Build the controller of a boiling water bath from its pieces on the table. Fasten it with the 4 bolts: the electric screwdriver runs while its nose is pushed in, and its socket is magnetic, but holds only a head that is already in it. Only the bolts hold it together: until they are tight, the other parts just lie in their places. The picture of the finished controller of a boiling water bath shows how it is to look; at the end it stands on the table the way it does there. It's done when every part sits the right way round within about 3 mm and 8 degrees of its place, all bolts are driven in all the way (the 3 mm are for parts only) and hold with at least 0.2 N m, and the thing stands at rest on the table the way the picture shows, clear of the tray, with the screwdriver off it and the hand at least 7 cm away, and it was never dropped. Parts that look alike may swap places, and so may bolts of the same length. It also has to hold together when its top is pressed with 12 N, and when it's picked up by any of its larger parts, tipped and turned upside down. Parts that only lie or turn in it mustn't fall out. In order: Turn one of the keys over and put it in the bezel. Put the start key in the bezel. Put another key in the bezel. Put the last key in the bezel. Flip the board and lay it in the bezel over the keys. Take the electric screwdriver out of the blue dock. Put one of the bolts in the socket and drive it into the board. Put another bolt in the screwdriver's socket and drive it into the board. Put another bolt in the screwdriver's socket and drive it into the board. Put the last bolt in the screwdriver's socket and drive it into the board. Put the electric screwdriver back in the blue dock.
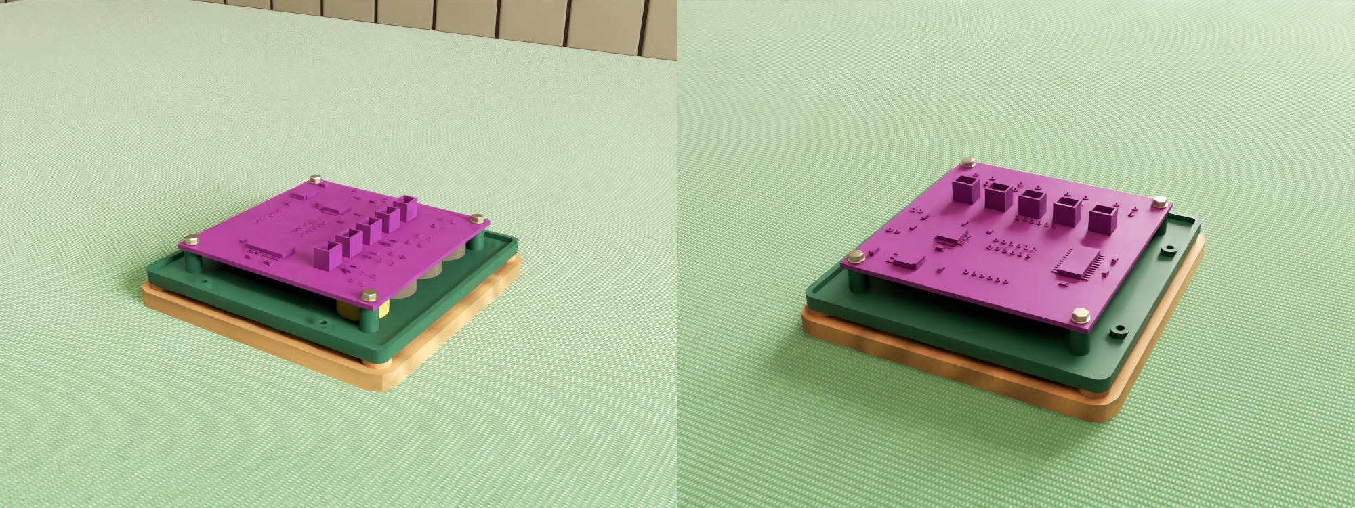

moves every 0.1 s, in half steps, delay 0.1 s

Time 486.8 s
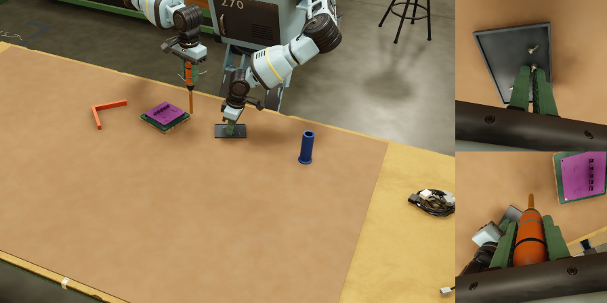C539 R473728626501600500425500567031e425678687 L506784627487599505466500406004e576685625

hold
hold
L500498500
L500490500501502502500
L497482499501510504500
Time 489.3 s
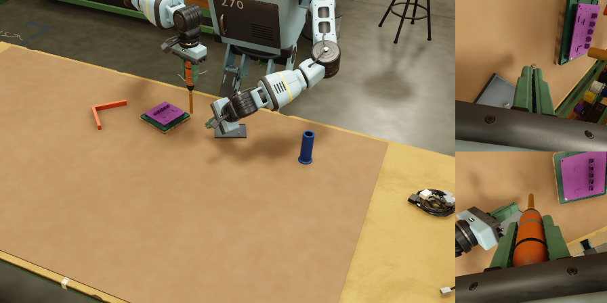C539 R473728626501600500425500567031e425678687 L486773623445570546468431565002e582711631

L479500501475544548500
L479500501473542548500
L477500502474540550500
L478500504472536551500
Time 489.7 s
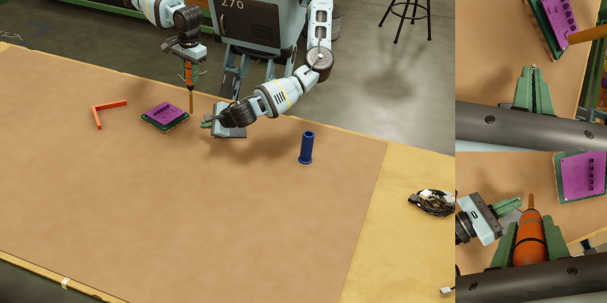C539 R473728626501600500425500567031e425678687 L481773623438558553515442580002e578718634

L481500505472534551500
L481500505472532551500
L479500506470530551500
L477500508472526546500
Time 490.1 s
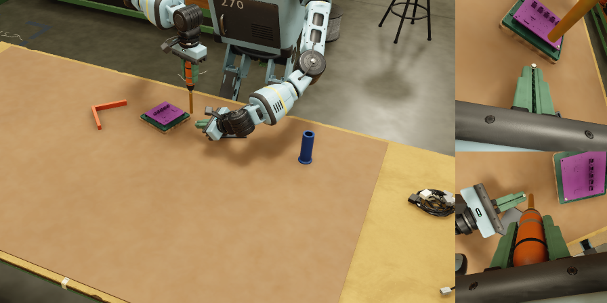C539 R473728626501600500425500567031e425678687 L476773624432545558552473581002e571723638

L476498511478518538500
L479500512484512525500
L484502510492506514500
L489500506
